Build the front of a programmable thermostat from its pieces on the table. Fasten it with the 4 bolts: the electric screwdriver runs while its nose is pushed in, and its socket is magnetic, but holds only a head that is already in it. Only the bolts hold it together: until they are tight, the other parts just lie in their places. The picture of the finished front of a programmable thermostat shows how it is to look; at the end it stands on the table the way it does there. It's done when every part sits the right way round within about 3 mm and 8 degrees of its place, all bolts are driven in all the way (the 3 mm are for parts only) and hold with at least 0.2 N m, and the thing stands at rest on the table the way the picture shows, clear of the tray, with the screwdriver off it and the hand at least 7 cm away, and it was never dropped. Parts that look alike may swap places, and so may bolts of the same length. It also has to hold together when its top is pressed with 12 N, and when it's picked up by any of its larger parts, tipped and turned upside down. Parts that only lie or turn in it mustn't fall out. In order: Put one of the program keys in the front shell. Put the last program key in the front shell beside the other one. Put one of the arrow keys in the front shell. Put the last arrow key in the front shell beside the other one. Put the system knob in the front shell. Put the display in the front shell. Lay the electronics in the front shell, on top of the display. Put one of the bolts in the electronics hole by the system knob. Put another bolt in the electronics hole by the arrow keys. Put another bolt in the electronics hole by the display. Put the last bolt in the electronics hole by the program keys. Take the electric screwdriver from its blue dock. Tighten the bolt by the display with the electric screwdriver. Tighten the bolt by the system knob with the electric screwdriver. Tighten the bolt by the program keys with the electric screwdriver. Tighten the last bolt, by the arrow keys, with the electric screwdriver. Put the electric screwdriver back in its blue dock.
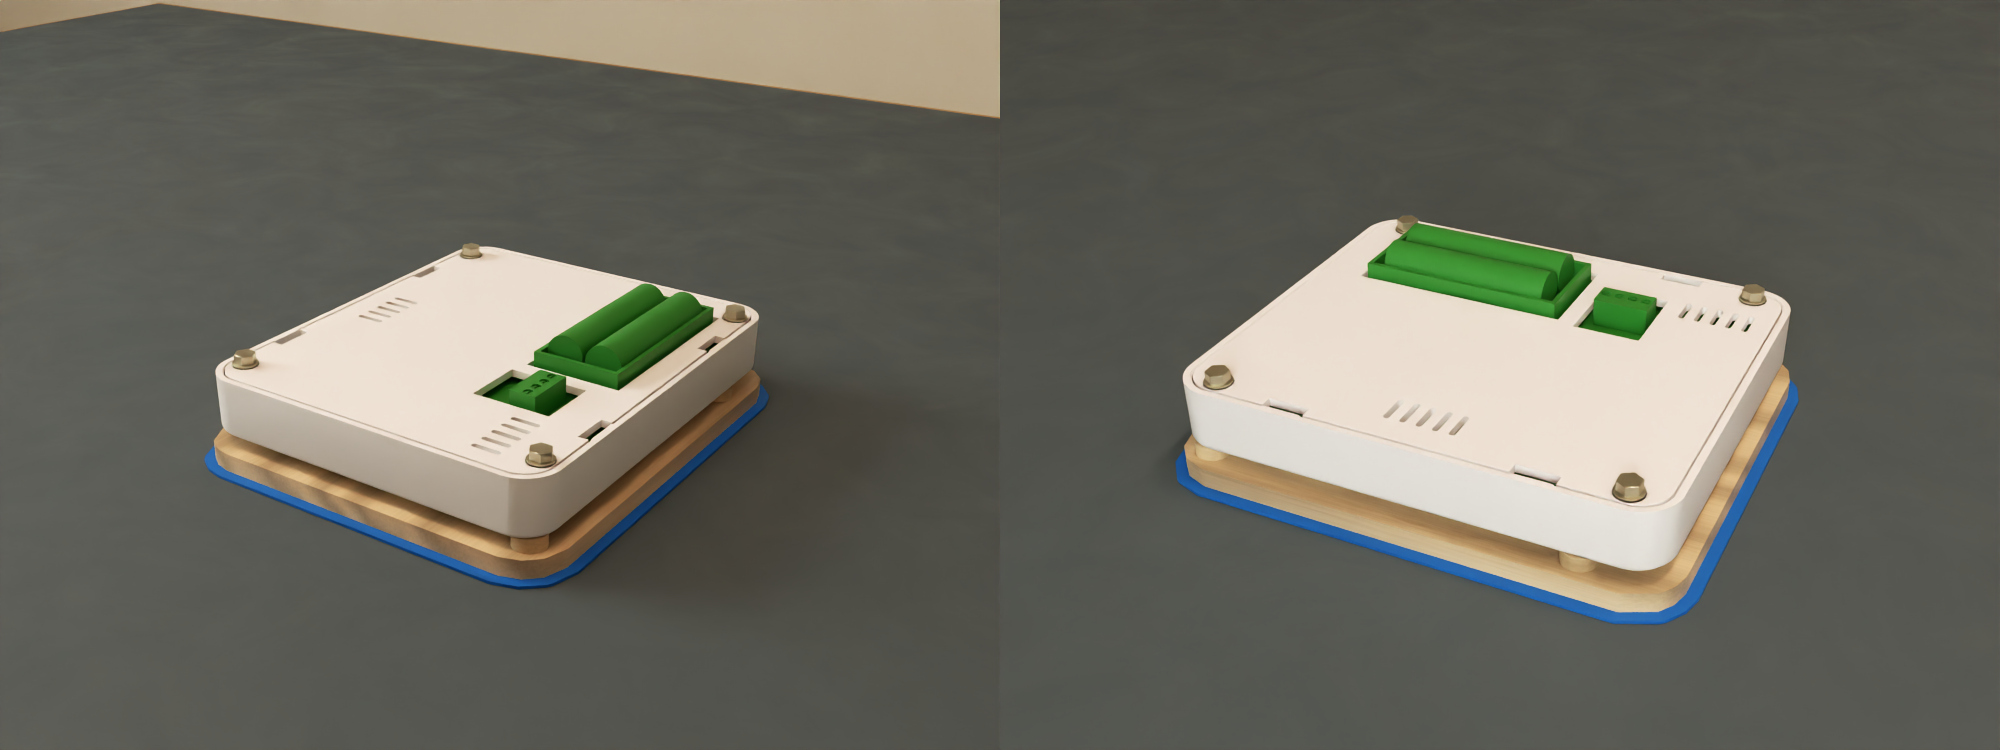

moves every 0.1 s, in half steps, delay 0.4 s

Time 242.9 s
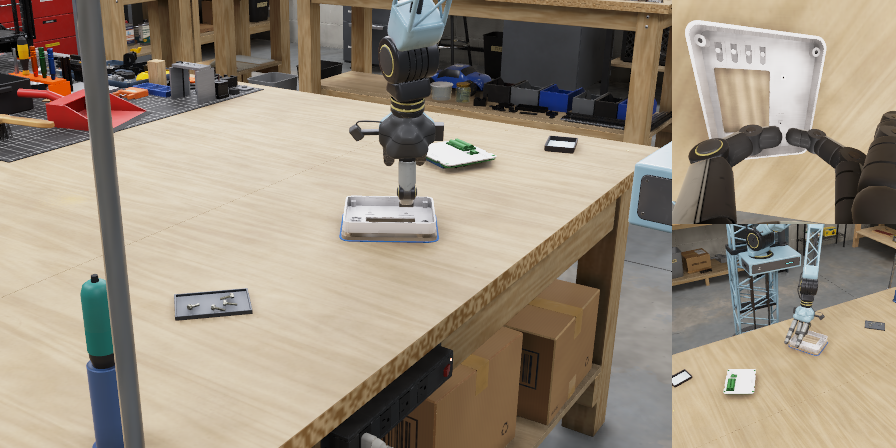C521 R533638640502598520505480598003t500486658i530623658m500512660r470624657e555476563

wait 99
Rt500499500m500501500
R503498504t500496500m500504500
R506494507t500492500m500508500
R515488516t500490500m500510500
R525484527499502502500t500488501m500511500
R539480543498504504500t500488500m500512500
R554480559497504505500t500487501m500512500
R564482570496504505500t500487504m500512505
R571484575496506505500t500487510m500512510
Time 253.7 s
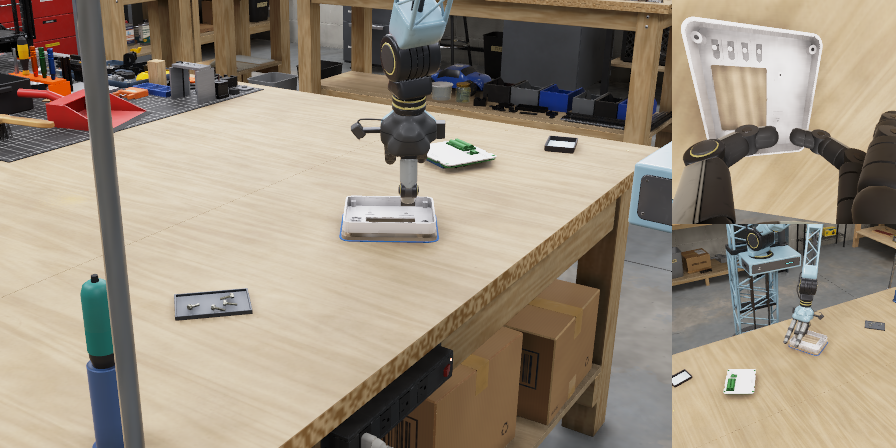C521 R534637642502598520505480598016t500479658i530623659m500519660r470625657e555476564

R573484579496506505500t500487514m500511514
R573488579496506505500t500488514m500507512e548494571
R574490581496506505500t500489509m500511508
R573494581497506505500t500489504m500511504
R574494581497506505500t500489501m500513502
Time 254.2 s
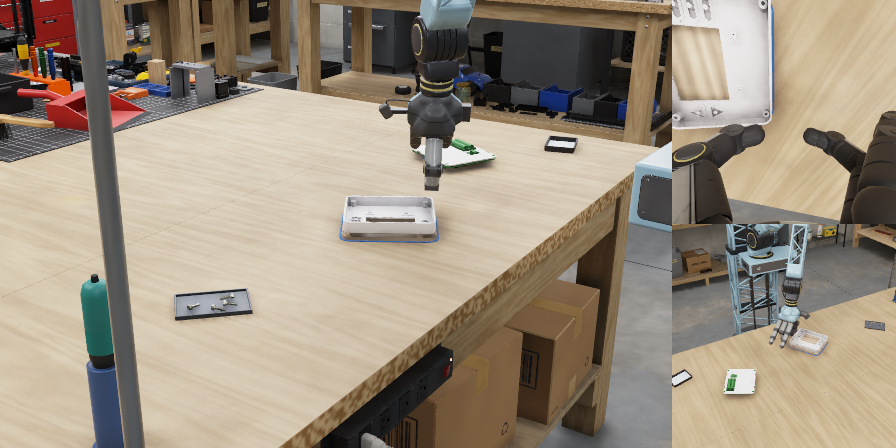C521 R547632656499598518509482598051t500462662i530623659m500537665r470625657e566471579

R576496582497506505500t500489500m500512501
R575496584498506504500t500492499m500509500
R576498582498504504500
R576496582497504505500t500498500
R576496582497506505500t500499500e550520559
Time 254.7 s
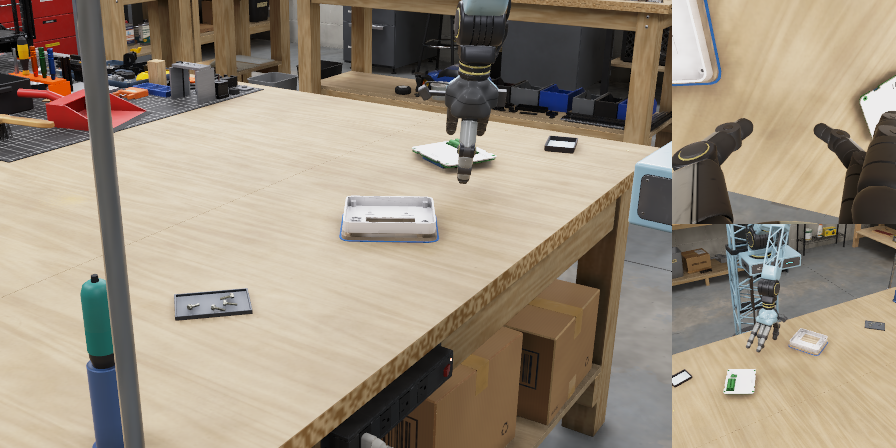C521 R564630674496599515514486598083t500445676i530623659m500552678r470625657e579470597

R576496582497506505500
R573498581497506505500
R576500582497506505500
R576502582498506504500
R573504581498504504500
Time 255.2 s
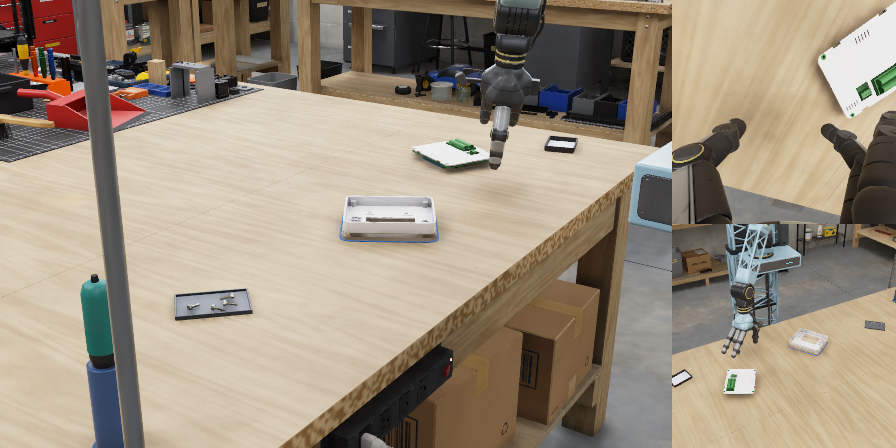C521 R584630695493599512519489598103t500436676i530623659m500562678r470625657e593474613

R573502581499504506500
R574504581499506506500e548542553
R576506582499506506500
R574508581498506504500
R579508581500506504500
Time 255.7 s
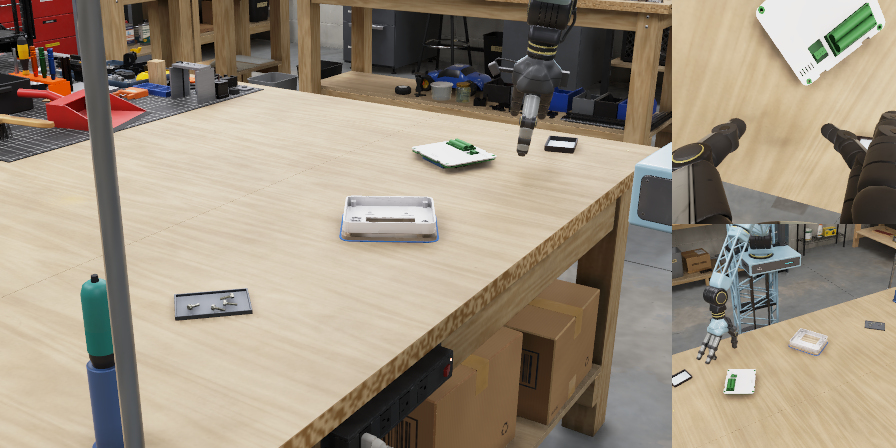C521 R604630717490599510524493597103t500436676i530623659m500562678r470625657e605482627

R575508580499506506500
R573510581499506506500
R570514577499506506500
R566518571500504504500
R554520559500504504500
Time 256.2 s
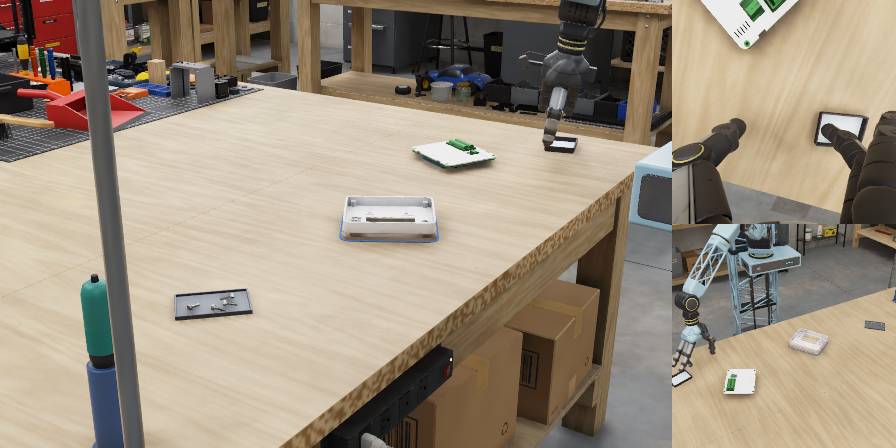C521 R624631738486599508529496596103t500436676i530623659m500562678r470625657e618494641

R540520546
R527516528
R515510516502502501500
hold
R501502503
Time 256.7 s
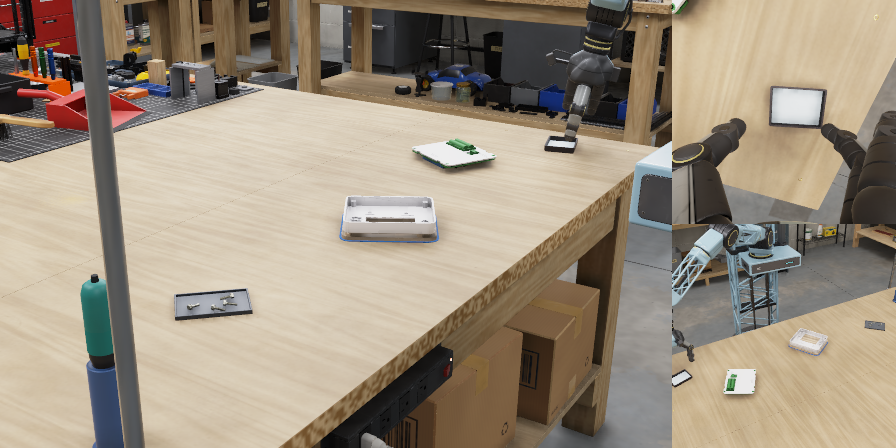C521 R641635756482598507533500594103t500436676i530623659m500562678r470625657e633512652

hold
hold
hold
hold
hold
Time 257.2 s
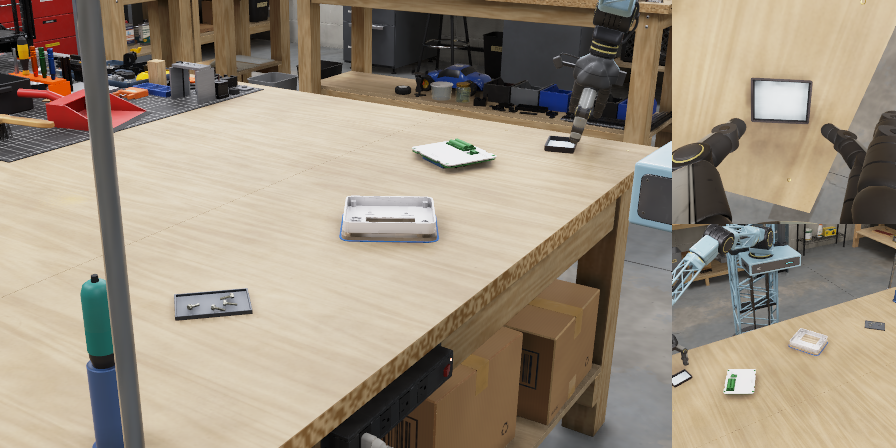C521 R645637761481598507535500594103t500436676i530623659m500562678r470625657e637518654

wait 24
R496500500501500498500
R484504501500500496500
R469508505497500492500
R459516507496500489500
R461522508496500489500
R473524505499500493500e468532503
R486522502500500496500
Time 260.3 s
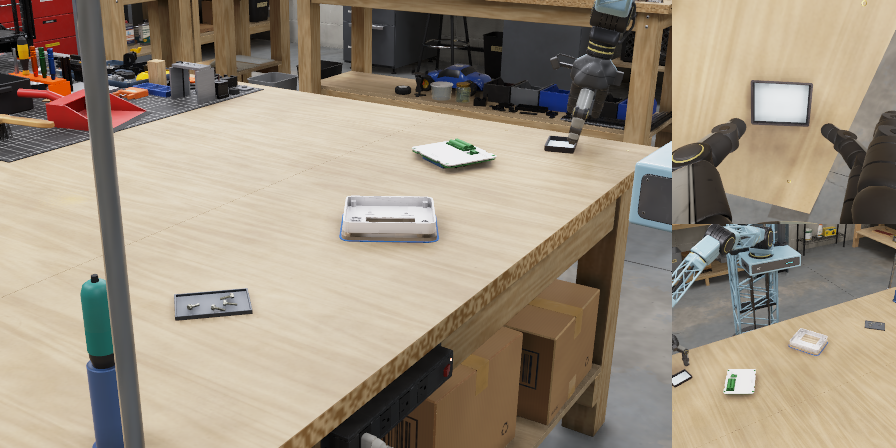C521 R643638761483598507535499594103t500436676i530623659m500562678r470625657e635518654

R496516500
R498508499
R500506500
hold
R500500500
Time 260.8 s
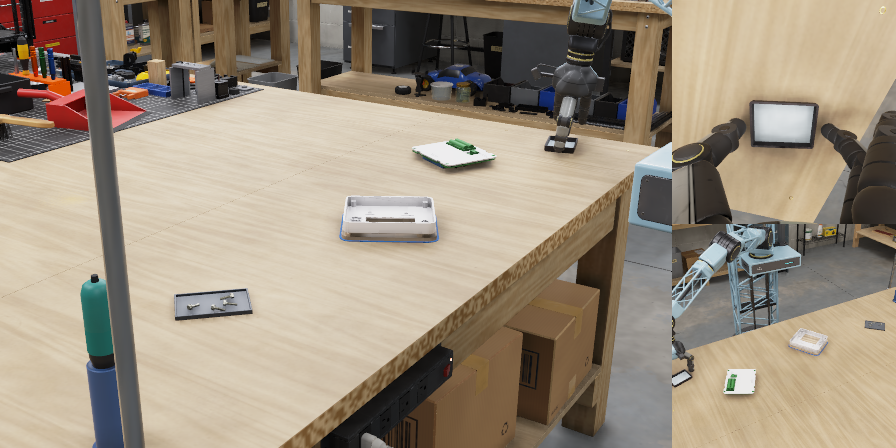C521 R636643762490599505535499594103t500436676i530623659m500562678r470625657e628526655

hold
hold
hold
hold
hold
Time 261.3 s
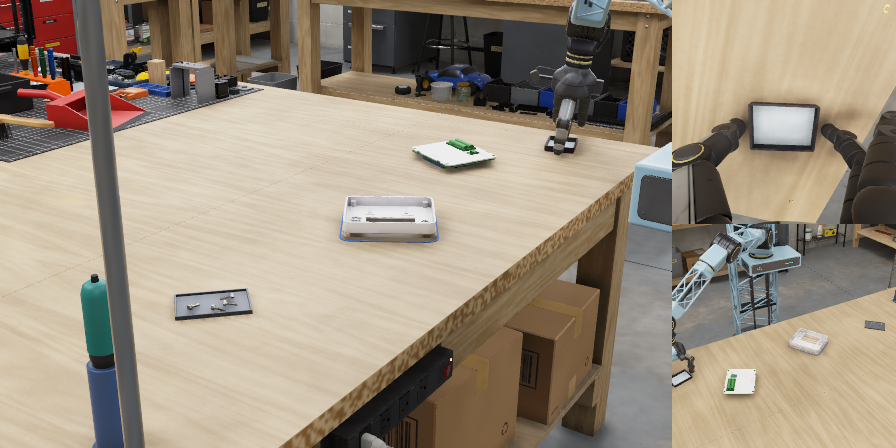C521 R636644762490599505535498594103t500436676i530623659m500562678r470625657e627527655

Rt500504500i500502498m500496500
Rt500507500m500493500
Rt500511500m500490500
Rt500510500m500489500
Rt500502500m500496500
Rt500497500i500502498m500495500r500499501
Rt500499500i500498502m500491500r500495505
Rt500501500i500494505m500492500r500493506
Rt500506500i500493506m500491500r500492507
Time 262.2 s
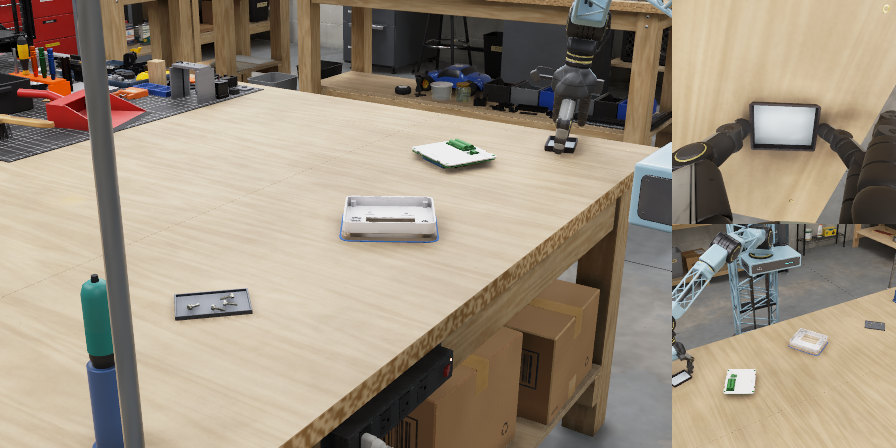C521 R636644762490599505535498594090t500443676i530622659m500556678r470625657e627527655

Ri500493505r500492506
Rr500492506
Ri500497502
Ri500494504r500494504
Ri500494504r500495503
